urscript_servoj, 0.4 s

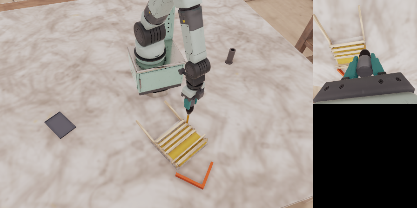R joints -15 24 1 134 -1 23 -9, 325 64 193, -1 0 -100, -44 90 0, 36. Camera 901 -280 1010, -59 19 -78, 30 95 0
servoj([-0.2679, 0.4106, 0.0142, 2.3319, -0.0105, 0.4081, -0.1619])
rq_move(158)

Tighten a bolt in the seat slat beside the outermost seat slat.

servoj([-0.2800, 0.4203, 0.0137, 2.3338, -0.0113, 0.3971, -0.1496])
rq_move(254)
